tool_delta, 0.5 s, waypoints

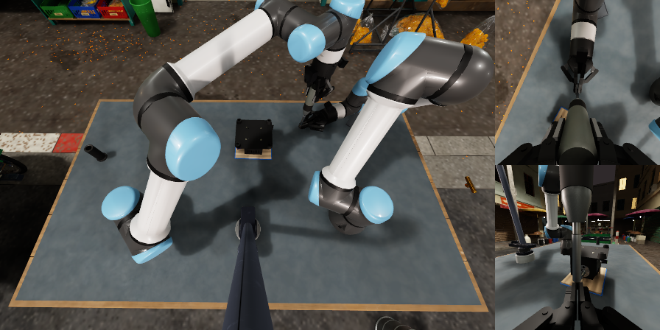R 263 734 552, -93 8 -37, -37 0 93, 2. L 242 534 543, 2 100 0, 46 0 -89, 36. Camera 842, 0 90 43, 100 0 0

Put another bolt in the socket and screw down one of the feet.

R502500499499490500498 L499500496500500500491
